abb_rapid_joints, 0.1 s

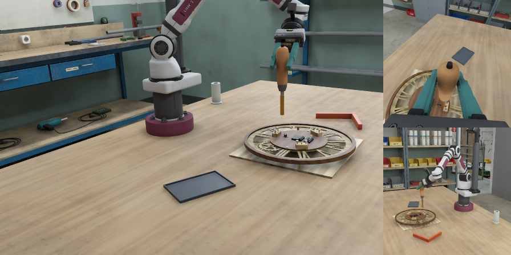R joints -35 34 93 -84 102 -80, 407 55 244, 22 -81 -54, -96 -26 0, 34. Camera 939 -892 428, -65 69 -31, 74 67 -6
MoveAbsJ [-35.5,34.1,93.0,-84.0,102.0,-80.3], vmax, fine, tool0;
g_MoveTo 34.5;

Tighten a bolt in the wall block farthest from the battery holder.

MoveAbsJ [-37.7,33.8,93.7,-86.1,106.1,-80.3], vmax, fine, tool0;
g_MoveTo 0.3;
